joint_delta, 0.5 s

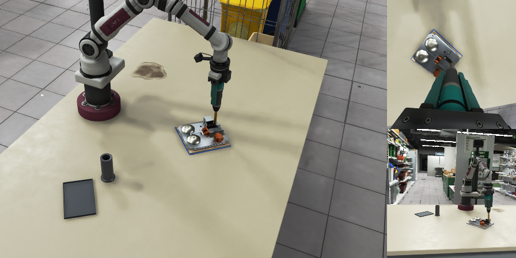R joints -5 37 82 -13 70 -6, 463 67 918, 1 10 -100, 20 98 10, 33. Camera 786 -1160 1820, -24 73 -64, 93 36 7

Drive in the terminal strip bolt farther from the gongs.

R532509518584477429467
